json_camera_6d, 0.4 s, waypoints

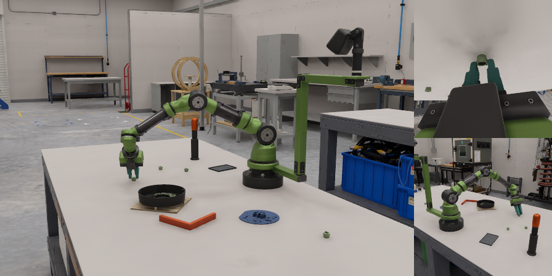R -316 158 1906, -2 74 67, -100 1 -4, 19. Camera 513, 0 -98 -17
{"arm": {"position": [-0.316, 0.158, 1.906], "rotation": [0.040, 0.668, -0.743, -0.999, 0.014, -0.041], "gripper": 0.019}}

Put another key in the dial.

{"arm": {"position": [-0.311, 0.141, 1.892], "rotation": [-0.027, 0.649, -0.760, -1.000, -0.016, 0.021], "gripper": 0.011}}
